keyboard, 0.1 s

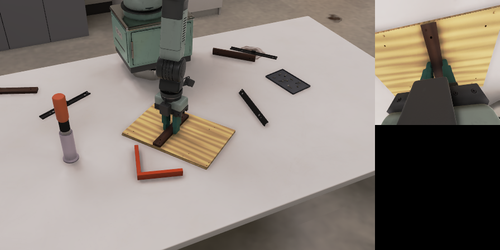R -32 862 1060, 0 100 0, -87 0 49, 26. Camera 884, 1 63 78, 100 -2 0

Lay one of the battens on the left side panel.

> r1 x26
